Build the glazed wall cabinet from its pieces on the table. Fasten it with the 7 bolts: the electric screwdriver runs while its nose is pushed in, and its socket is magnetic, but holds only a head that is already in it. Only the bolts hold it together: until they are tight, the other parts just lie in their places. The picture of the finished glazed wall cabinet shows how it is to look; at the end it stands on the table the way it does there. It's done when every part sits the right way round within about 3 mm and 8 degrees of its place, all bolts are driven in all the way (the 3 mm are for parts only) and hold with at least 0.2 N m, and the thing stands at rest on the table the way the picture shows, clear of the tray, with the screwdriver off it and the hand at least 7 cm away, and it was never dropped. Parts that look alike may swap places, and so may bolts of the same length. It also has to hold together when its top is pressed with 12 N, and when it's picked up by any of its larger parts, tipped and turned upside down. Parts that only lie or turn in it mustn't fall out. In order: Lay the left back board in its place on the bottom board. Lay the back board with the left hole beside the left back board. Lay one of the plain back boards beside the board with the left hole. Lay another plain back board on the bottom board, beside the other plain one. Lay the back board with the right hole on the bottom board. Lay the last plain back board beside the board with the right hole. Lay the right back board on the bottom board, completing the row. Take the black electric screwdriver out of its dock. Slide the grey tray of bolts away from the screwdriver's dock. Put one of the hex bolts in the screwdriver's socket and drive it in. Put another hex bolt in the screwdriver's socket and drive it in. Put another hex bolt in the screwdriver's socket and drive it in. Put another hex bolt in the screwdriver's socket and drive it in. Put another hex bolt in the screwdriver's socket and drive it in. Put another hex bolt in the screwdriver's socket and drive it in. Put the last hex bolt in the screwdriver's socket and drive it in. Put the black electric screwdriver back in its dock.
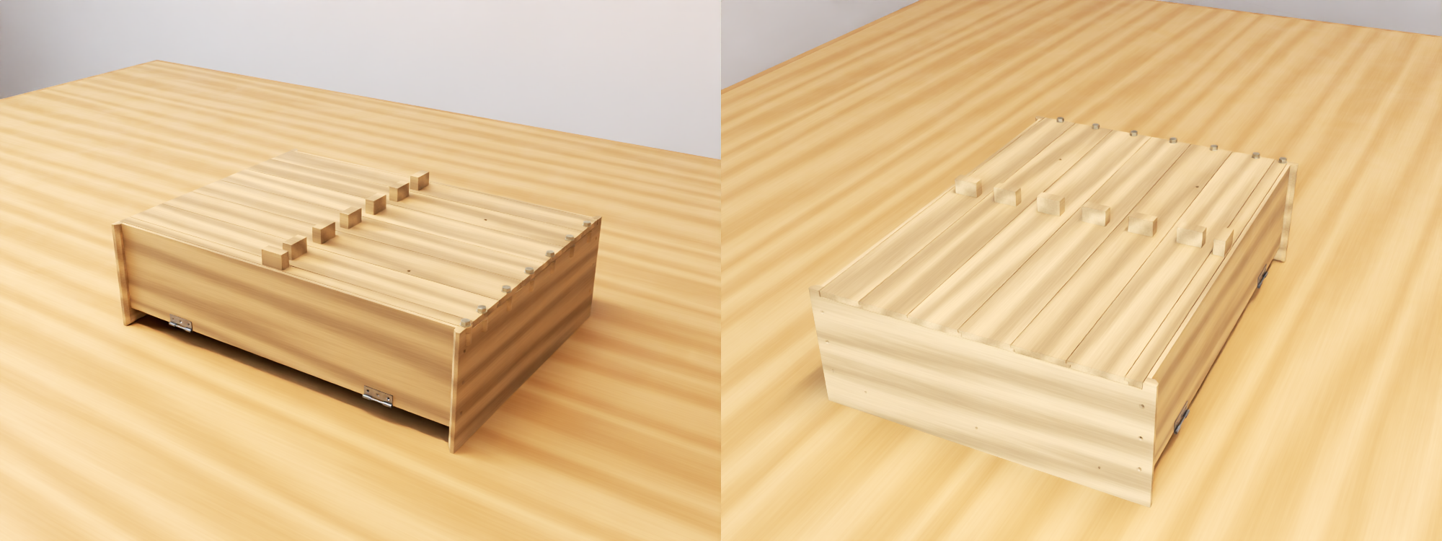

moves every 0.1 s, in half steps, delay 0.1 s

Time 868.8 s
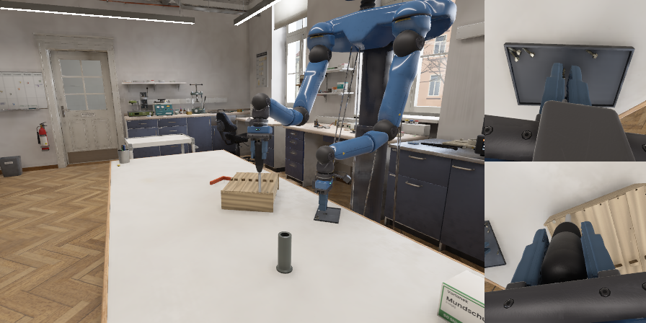C513 R514565539494598482408502539036e569527608 L581619529500600501552499586008e653541556

hold
hold
hold
hold
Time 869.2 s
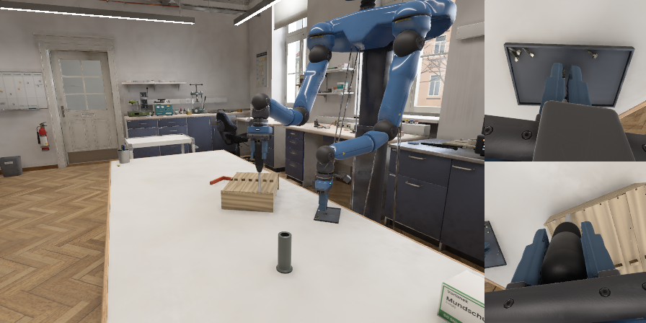C513 R514565539494598482408502539036e569527608 L581619529500600501552499586008e653541556

hold
R500514500500502498500
hold
hold
